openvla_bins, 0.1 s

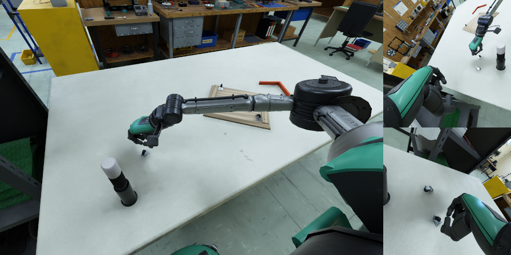R -172 63 579, -11 67 74, -96 -26 9, 0, tips 18 37 102, 20 52 100, 6 43 71, -10 40 64, -21 39 57. L -438 -7 228, -6 68 73, -31 68 -66, 17, tips 17 -24 106, 17 -70 108, 7 -44 74, -10 -40 66, -21 -40 59. Base. Head -27 40. Camera 523, 6 -68 -73

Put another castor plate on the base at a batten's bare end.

128 132 131 128 128 128 24 127 121 131 126 136 132 128 128 130 128 128 129 128 128 129 128 128 128 128 128 128 45 128 128 128 128 128 128 128 128 128 128 128 128 128 128 128 128 128 128 128 128
